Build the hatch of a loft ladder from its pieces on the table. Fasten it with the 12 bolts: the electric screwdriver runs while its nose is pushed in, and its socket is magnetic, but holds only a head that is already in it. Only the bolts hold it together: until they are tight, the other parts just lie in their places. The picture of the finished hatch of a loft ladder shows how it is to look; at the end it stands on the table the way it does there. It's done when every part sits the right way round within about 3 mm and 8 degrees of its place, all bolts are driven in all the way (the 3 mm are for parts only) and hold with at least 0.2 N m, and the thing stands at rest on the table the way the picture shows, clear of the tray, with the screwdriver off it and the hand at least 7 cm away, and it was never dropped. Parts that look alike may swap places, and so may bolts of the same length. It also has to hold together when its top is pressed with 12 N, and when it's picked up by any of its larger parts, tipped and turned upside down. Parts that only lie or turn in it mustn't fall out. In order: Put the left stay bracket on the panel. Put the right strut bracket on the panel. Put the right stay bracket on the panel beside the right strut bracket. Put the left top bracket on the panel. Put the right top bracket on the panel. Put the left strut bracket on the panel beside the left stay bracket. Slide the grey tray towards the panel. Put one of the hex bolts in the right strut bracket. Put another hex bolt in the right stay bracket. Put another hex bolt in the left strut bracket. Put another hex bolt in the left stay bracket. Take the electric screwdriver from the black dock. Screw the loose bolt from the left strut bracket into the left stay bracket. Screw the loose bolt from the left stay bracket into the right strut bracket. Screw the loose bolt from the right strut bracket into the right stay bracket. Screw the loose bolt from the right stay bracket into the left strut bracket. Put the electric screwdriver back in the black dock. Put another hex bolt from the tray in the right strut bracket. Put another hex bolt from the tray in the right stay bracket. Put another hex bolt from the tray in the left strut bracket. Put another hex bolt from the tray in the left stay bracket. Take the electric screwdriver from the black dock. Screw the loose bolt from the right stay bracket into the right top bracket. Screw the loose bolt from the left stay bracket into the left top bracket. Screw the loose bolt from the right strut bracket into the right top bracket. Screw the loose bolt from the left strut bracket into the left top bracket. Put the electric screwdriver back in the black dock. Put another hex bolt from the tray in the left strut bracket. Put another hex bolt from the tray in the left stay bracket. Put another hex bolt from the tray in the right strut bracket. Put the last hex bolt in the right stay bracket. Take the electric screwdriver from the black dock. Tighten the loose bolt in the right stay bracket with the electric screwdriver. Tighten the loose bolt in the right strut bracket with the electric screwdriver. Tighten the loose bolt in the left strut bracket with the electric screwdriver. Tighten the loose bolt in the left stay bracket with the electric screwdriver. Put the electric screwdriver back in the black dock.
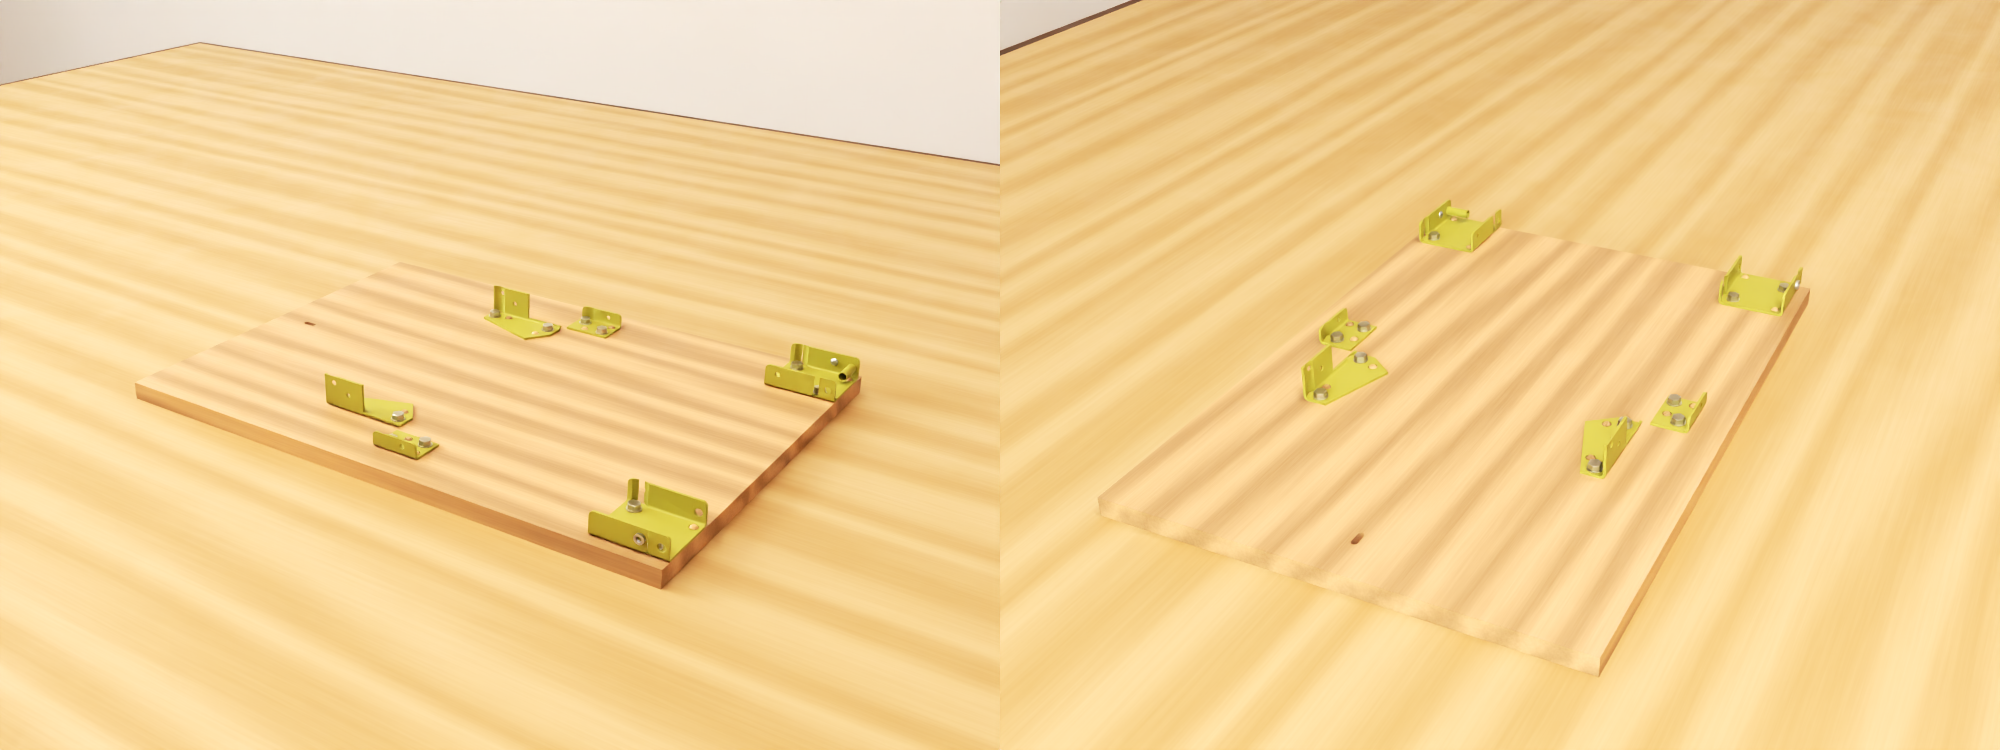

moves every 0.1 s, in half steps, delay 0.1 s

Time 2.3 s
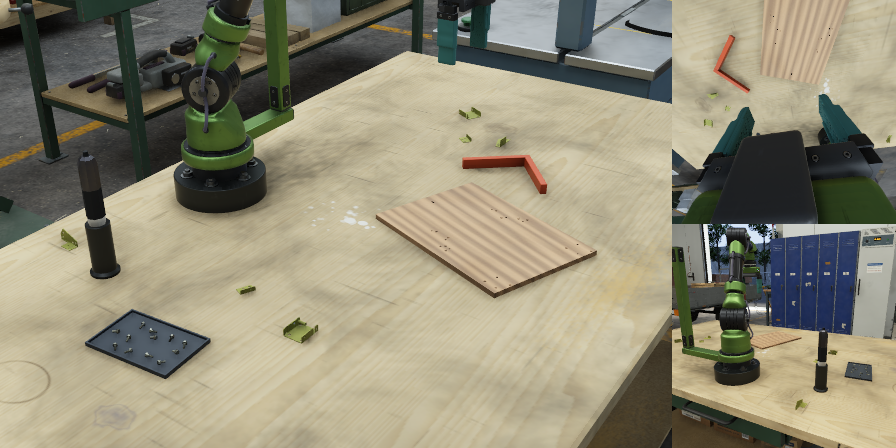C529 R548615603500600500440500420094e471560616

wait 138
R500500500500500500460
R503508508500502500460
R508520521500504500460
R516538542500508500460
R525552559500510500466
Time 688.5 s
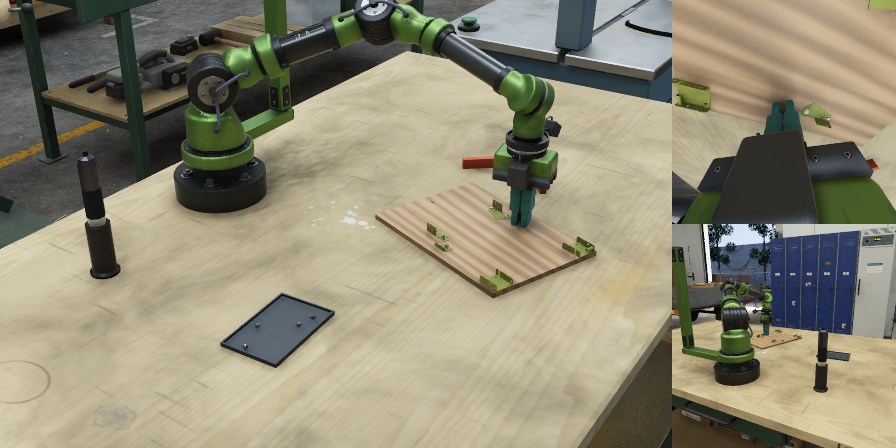C529 R573683581502600503412500547006e514606628

hold
hold
hold
hold
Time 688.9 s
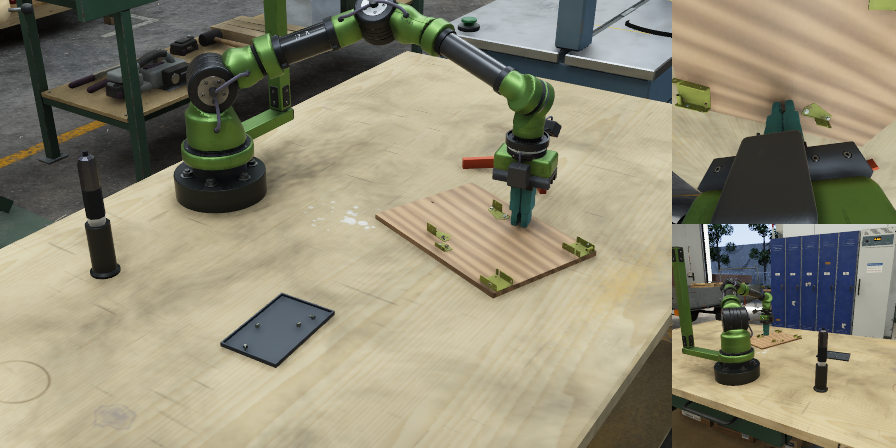C529 R573683581502600503412500547006e514606628

hold
hold
hold
hold
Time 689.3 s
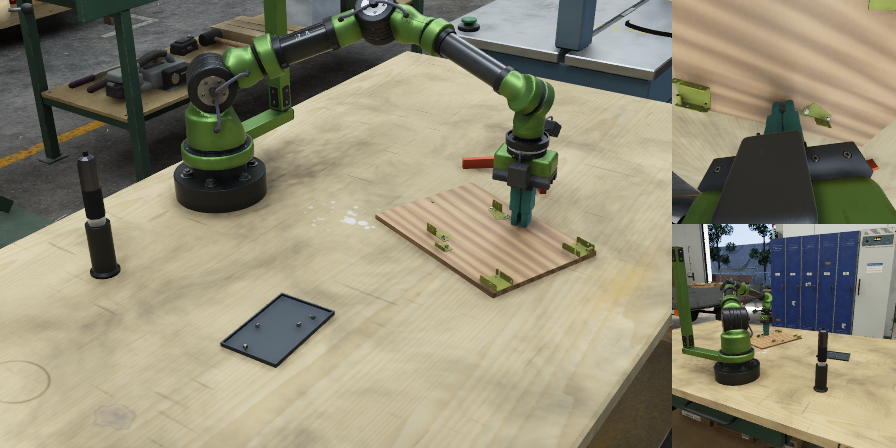C529 R573683581502600503412500547006e514606628

hold
hold
hold
hold
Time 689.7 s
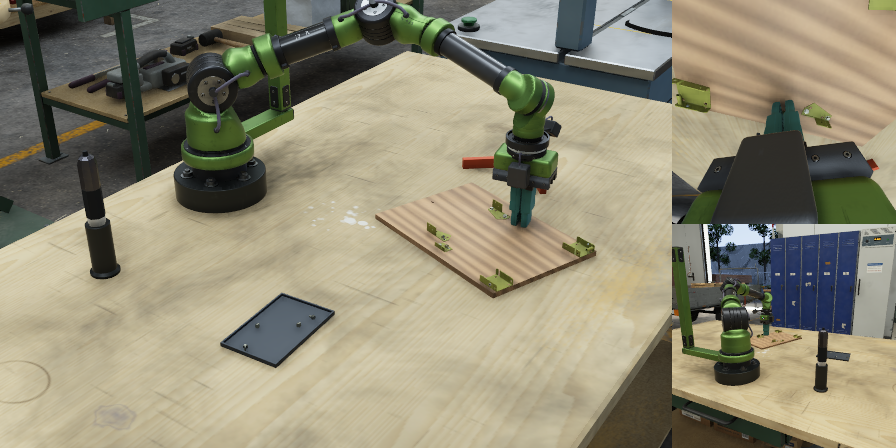C529 R573683581502600503412500547006e514606628

hold
hold
hold
R500500500500500500514
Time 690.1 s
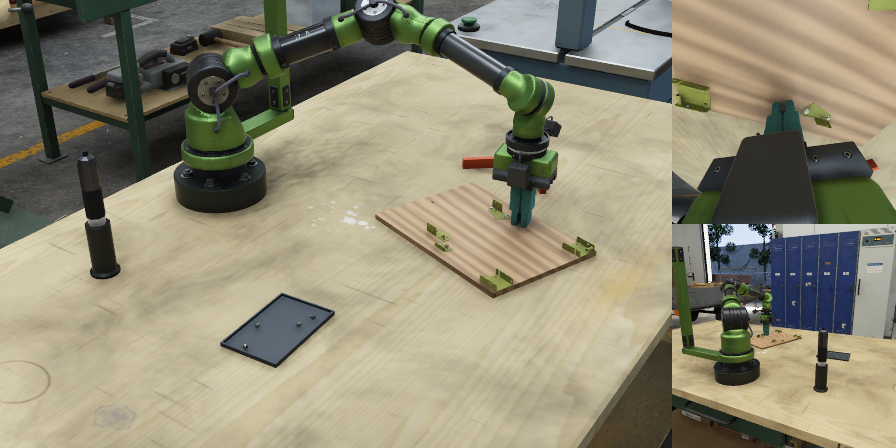C529 R573683581502600503412500547006e514606628

R500500500500500500505
hold
hold
hold
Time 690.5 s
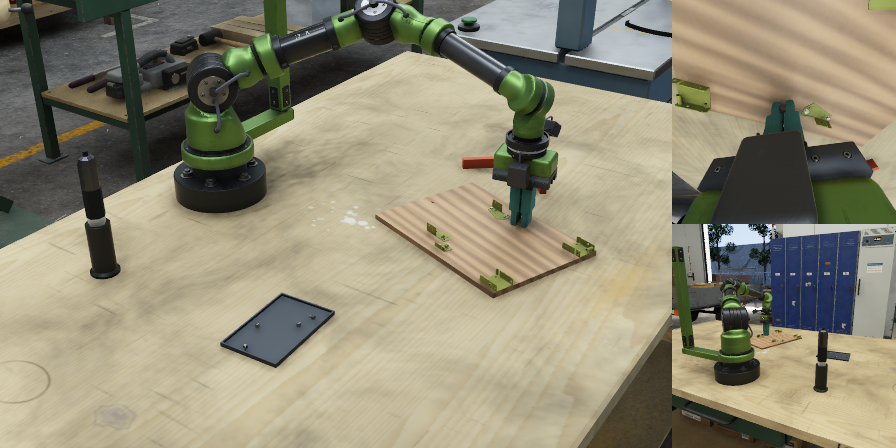C529 R573683581502600503412500547011e514606628

R500498500
hold
R500498500
R499494499
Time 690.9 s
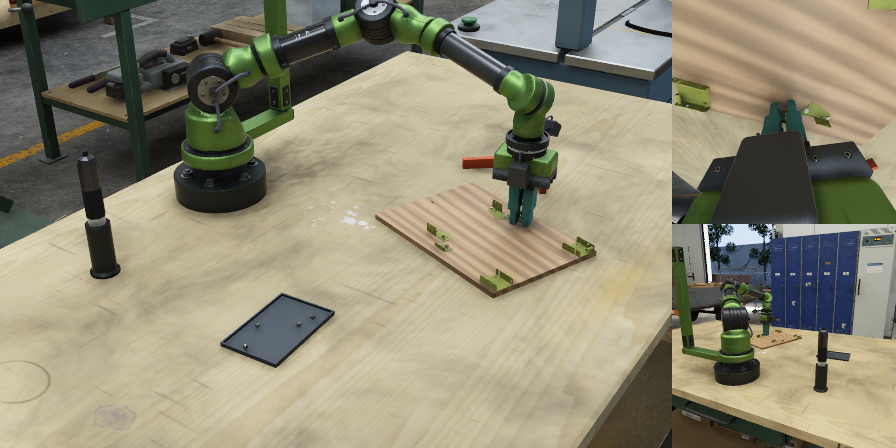C529 R573683581502600503412500547011e514606628

R499486499
R496476499
R487462491499502501500
R477450481497506503539
